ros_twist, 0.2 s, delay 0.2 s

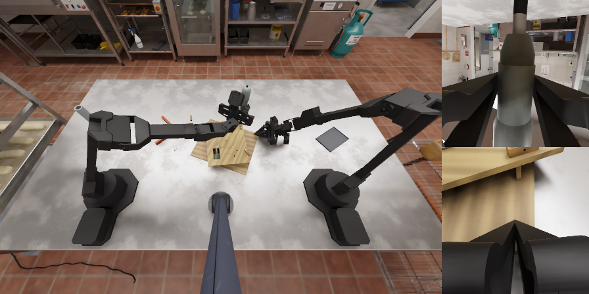R 350 -186 779, 19 72 -67, 97 -25 0, 0. L 400 -104 941, 85 -49 -19, 50 87 0, 29. Head 0 60. Camera -93 0 1412, 50 0 -87, 0 -100 0

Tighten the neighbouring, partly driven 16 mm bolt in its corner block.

right_twist: {linear: {x: 0.000, y: 0.000, z: 0.000}, angular: {x: 0.00, y: 0.00, z: 0.00}}
right_gripper: {position: 0.000}
left_twist: {linear: {x: 0.000, y: 0.000, z: 0.000}, angular: {x: 0.00, y: 0.00, z: 0.00}}
left_gripper: {position: 0.019}
head: {pan: 0.00, tilt: 0.00}
